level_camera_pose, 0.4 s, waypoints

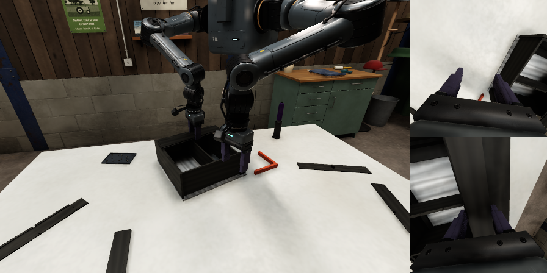R -58 429 856, -3 99 15, -49 -15 86, 53. L 88 375 534, -1 100 0, -64 0 77, 68. Base. Camera 581, -1 46 89, 100 2 0
R485607464497599515451485586053 L522594383499600500436500577068 B500500500

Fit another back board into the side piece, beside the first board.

R486608464497599515451485586042 L522594384
